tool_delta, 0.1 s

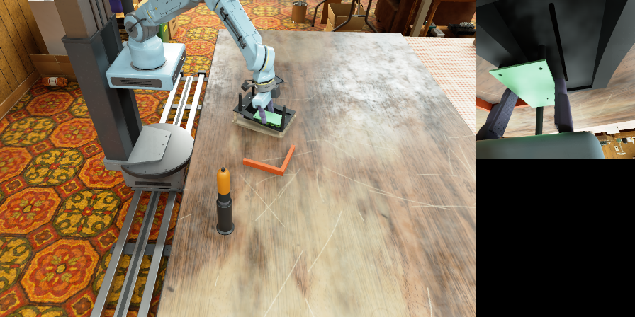R 116 690 966, 23 97 -12, 45 0 89, 52. Base. Camera 1508, 0 69 72, 100 0 0

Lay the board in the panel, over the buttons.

R500500500500500500515 B500500500
